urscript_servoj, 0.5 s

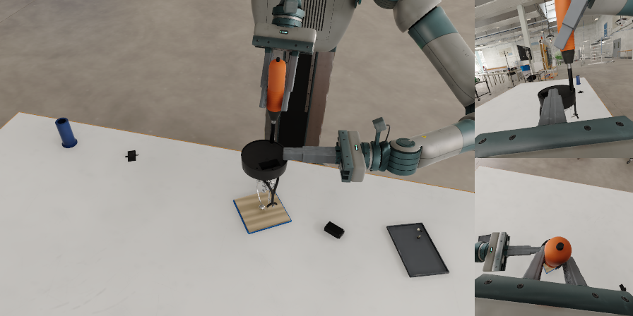R joints 107 14 -90 127 -106 97 -69, 533 10 1091, 57 0 -82, 0 -100 1, 36. L joints 37 48 -52 110 -44 32 -78, 561 56 978, 18 -98 -3, -98 -18 0, 0. Torso joints 693. Base. Camera 1274 125 1626, -71 -19 -68, -26 97 -1
servoj([1.8688, 0.2518, -1.5676, 2.2097, -1.8584, 1.6933, -1.2061]) # right
rq_move(182) # right
servoj([0.6407, 0.8437, -0.9048, 1.9180, -0.7664, 0.5554, -1.3614]) # left
rq_move(255) # left
set_torso([0.693])
set_base([0.000, 0.000, 0.0000])

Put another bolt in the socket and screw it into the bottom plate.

servoj([1.8669, 0.2598, -1.5670, 2.2167, -1.8613, 1.6892, -1.2058]) # right
rq_move(202) # right
servoj([0.6426, 0.8455, -0.9071, 1.9179, -0.7681, 0.5556, -1.3589]) # left
rq_move(254) # left
